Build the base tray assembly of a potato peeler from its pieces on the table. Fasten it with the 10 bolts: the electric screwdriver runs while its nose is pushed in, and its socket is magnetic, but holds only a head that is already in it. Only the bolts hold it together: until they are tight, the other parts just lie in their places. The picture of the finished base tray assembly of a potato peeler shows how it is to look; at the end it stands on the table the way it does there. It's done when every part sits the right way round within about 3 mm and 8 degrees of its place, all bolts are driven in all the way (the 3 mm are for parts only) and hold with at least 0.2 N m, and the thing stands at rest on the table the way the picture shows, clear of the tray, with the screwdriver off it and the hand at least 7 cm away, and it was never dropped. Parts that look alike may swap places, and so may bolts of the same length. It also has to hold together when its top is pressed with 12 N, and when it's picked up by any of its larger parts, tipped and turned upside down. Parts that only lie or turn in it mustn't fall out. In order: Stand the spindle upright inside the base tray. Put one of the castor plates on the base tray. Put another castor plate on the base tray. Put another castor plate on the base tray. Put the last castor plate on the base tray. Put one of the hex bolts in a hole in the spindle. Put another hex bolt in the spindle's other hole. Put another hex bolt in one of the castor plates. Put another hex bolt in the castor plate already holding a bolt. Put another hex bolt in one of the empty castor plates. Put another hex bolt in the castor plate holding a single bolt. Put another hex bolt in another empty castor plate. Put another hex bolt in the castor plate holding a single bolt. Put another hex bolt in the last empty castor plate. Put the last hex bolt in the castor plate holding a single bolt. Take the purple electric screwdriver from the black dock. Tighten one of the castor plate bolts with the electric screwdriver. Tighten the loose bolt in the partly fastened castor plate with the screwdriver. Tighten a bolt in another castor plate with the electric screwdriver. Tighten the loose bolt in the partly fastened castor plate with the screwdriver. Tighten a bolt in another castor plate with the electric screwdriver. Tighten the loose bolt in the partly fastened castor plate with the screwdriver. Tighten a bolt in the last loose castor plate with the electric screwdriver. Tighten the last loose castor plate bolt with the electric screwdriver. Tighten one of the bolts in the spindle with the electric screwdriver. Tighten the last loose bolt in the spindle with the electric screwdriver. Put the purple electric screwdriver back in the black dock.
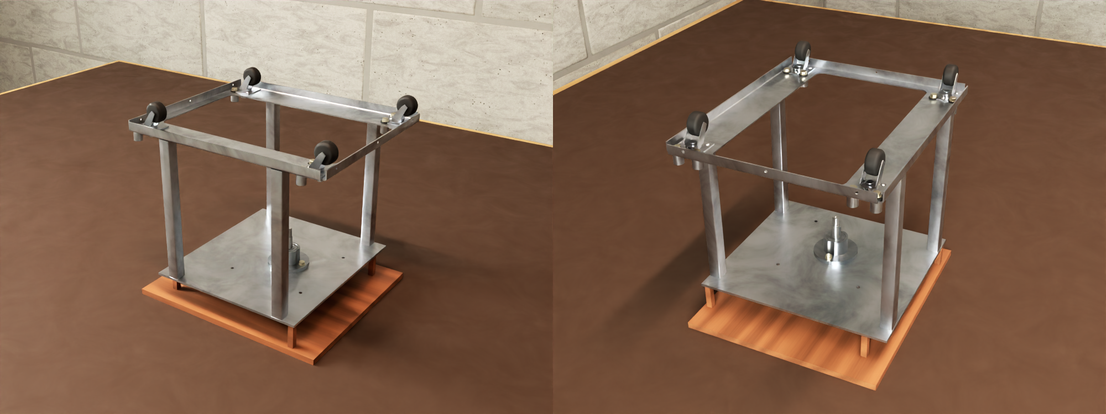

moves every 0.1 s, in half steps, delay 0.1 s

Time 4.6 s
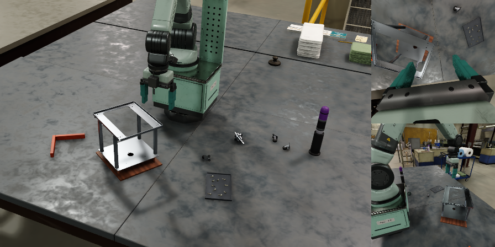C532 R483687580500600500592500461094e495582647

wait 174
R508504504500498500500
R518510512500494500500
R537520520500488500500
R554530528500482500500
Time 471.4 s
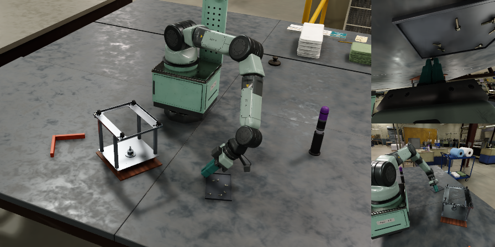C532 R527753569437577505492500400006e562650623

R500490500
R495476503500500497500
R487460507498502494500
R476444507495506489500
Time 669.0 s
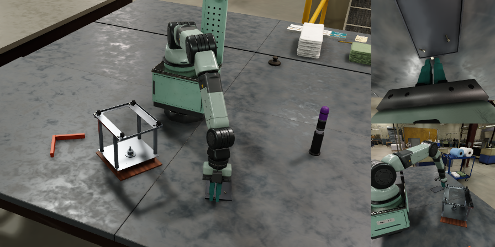C532 R535754534497596474600501492011e521639605

R501492502454500504500
R501494502462500502500
R500494500474500501500
R502496499487500502500
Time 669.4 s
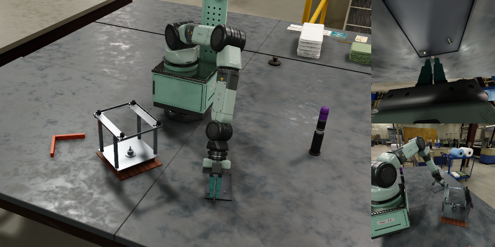C532 R535752535495584445600500492011e545637615

hold
R500502500498500501500
hold
R500500500
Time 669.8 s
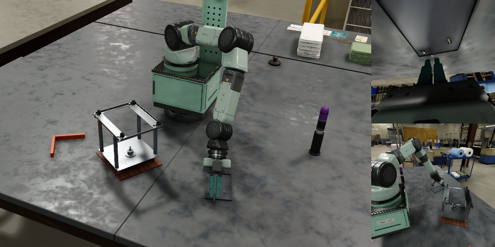C532 R535752535495578438600500492011e551639617

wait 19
R501502502
R502504503499498498500
R501504502
R500504500
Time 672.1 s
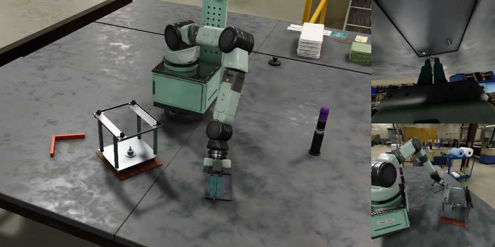C532 R535752535495578438600500492011e551640617

hold
R500502500
R500502500
hold
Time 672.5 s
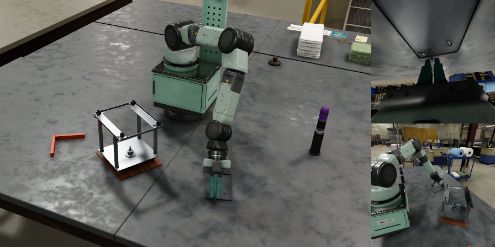C532 R535752535496578438600500493011e551640617

R500502500
R500502500500500500497
hold
hold
R500500500500500500497
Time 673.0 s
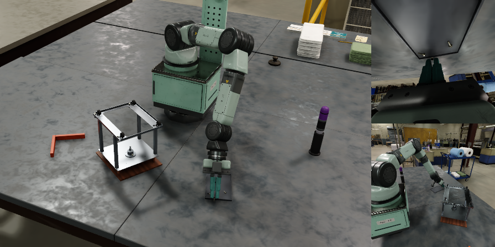C532 R535753535496578438600500493007e551641617

hold
hold
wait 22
R500496500
R498490501
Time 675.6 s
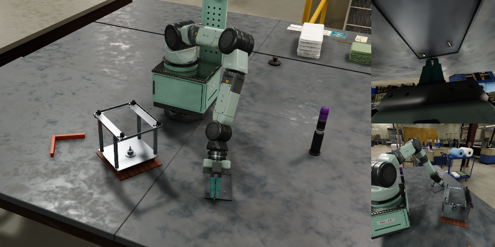C532 R535753535496578438600500493006e551641617

R490478507502506496500
R479468512505514489500
R463456517506526481500
R446448521510538473500
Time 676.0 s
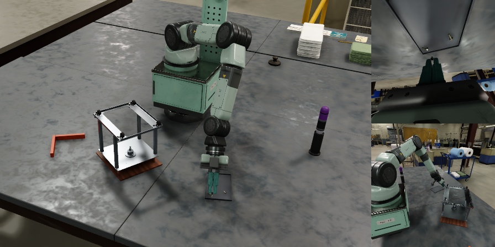C532 R532748537495579439599495486006e548635617

R433444526514546468500
R427444528514550465500
R421440530516556464500
R420440533517558466500
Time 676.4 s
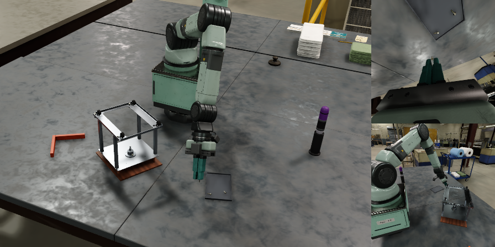C532 R520738542495585447588478458006e529619616

R422442531517556468500
R422442531516556471500
R422440531516560471500
R423440530516560474500
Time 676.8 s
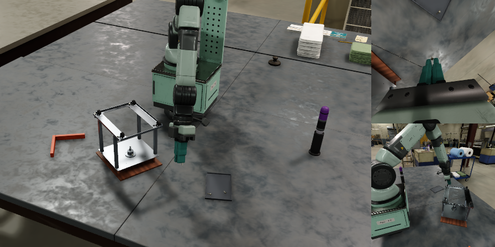C532 R502723549496592460551468420006e508605620

R423442530517560476500
R422442529516562478500e457468533
R421442530518564480500
R419442531517562483500
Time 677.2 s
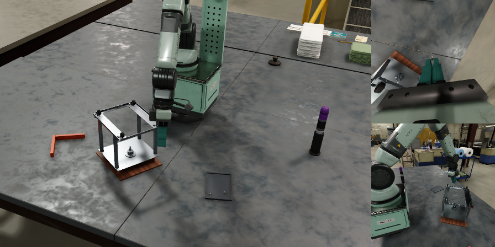C532 R486711556497596473505473404006e496597628

R416444533518564484500
R417454535518566487500
R412468536519570489500
R414484535519570492500
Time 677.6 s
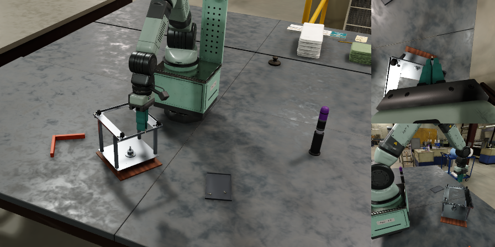C532 R470701562499599484463485408006e492593632

R422504531518564494500
R434520525514554495500
R454530518510536497507
R473534510506522498500
